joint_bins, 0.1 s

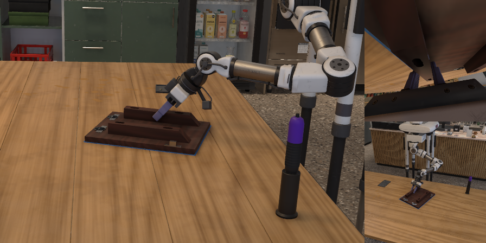R joints -99 66 104 124 124 54 -9, 691 138 37, 60 -21 -77, 35 94 1, 29. Torso joints 643. Base. Camera 887 1872 591, -15 -94 -31, -99 14 5

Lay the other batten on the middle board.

128 128 128 128 127 128 129 1 128 128 128 128
